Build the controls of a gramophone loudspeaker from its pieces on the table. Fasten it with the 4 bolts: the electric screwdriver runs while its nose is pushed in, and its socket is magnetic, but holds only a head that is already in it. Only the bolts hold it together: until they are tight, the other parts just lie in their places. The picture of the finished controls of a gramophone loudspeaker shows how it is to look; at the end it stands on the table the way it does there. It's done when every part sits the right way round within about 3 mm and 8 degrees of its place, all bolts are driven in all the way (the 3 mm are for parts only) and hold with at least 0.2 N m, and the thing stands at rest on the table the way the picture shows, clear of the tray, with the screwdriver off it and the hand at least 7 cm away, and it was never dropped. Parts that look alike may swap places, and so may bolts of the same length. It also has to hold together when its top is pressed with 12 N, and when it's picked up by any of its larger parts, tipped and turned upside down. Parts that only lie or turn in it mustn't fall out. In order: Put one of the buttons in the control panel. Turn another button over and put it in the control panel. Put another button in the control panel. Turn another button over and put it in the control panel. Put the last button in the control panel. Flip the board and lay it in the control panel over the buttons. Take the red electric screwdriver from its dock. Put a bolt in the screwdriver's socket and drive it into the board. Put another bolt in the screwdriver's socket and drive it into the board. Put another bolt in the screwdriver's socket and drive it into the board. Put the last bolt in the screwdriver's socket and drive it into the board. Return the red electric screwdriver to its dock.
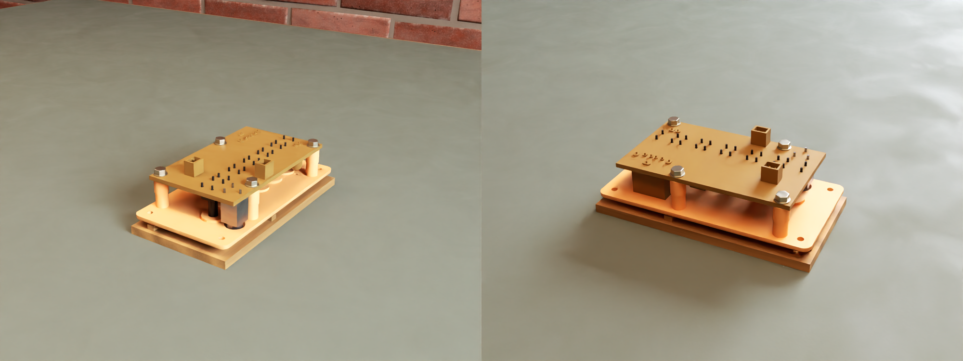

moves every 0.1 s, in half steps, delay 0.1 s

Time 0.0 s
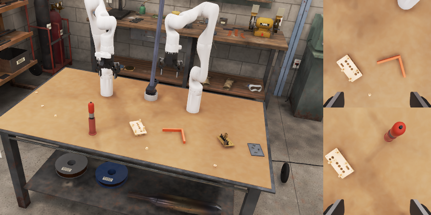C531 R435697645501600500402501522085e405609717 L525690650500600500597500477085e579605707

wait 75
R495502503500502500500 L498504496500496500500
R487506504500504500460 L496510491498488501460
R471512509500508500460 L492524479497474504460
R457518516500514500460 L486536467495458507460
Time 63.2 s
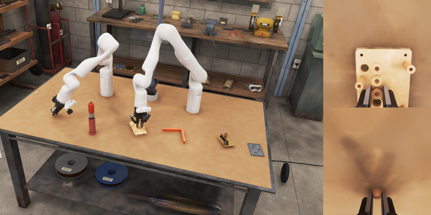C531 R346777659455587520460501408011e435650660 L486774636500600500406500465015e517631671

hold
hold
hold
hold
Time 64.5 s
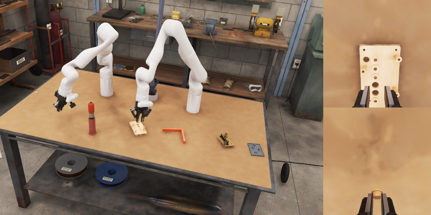C531 R356766657470593519454503411011e432637670 L486762635493600505407495465024e527624671

R583466489492520466500 L498458501526498536500
R580470490495518467500 L498464501528496540500
R582472490494518465500 L498464496530496543500
R583470489493518463500 L497464495532496544500e571520426
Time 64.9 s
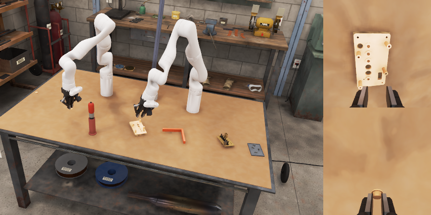C531 R375758655496599516444511418011e427628679 L485753635469592521411479461026e544621660

R591468487495520462500 L497462495533496546500
R598466486496522460500 L497458495537496549500
R604464485497522457500 L498456492539496552500
R604464485498522454500 L498456492539498554500
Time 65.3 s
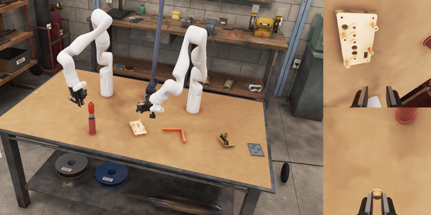C531 R394751653523597511437524426011e421624685 L485744634441571539421462452026e559627645

R604464485501522455500 L499456489539498554500
R601464489501520455500 L500456491540498552500
R601464489502520454500e482506491 L496460495536498547500
R602464486502520454500 L491464500531498541500
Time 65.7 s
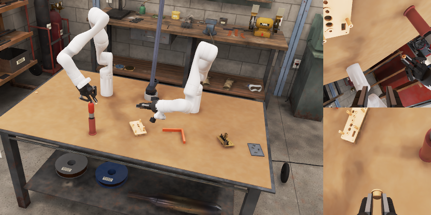C531 R415743650553585505437543436011e416622687 L485735633421533553438451438026e573643626

R603468484504520454500 L487472504525498533500
R603472484504518454500 L484482508518498523500
R604474485506518453500 L483490510511500514500
R602474486507516454500 L486494511
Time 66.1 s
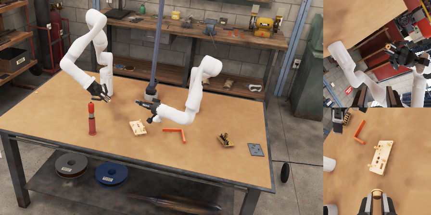C531 R437736647577564499446564446011e414625683 L482728633416504555451449429026e578657616

R600474487506514457500 L490498507
R597480484507514459500
R583484484506512466500e507536459
R567486488505508473500
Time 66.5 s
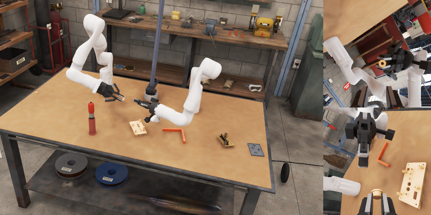C531 R459731644592538492463581454011e412630676 L480728635417501555452450428026e577659615

R547488491502506481500
R531496494501504488500 L500500500
R513498496
hold
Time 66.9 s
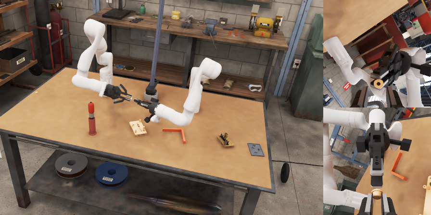C531 R469728642596524489473586457011e414635671 L480728635417501555452450428026e577659615

hold
R500502500
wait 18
L496500502
L492500506501498502500
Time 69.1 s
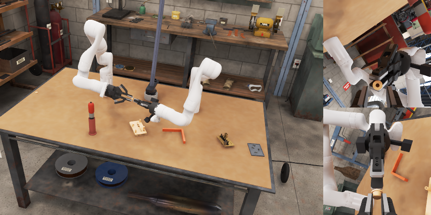C531 R470728642596524489474586457011e414635671 L480728635417501555452450428026e577659615

L486500511502498504500
L480500514504498503500
L482498513
L488500508501500502500
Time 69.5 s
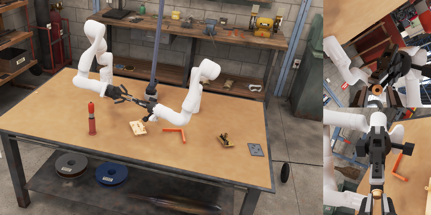C531 R470728642596524489474586457011e414635671 L477728637416498554454450427026e576660614

L495500503
L496500502
hold
hold
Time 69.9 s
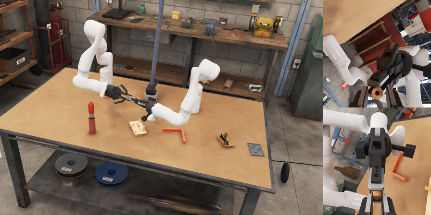C531 R470728642596524489474586457011e414635671 L475728638416498554454450427026e575661614

L500500500500500500482
hold
hold
hold
hold
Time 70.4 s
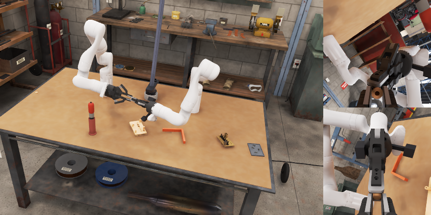C531 R470728642596524489474586457011e414635671 L475728638416498554454450427015e575661614

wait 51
R500500500502500499514
R500500500502500499512
R500500500500500500500 L500500500
hold
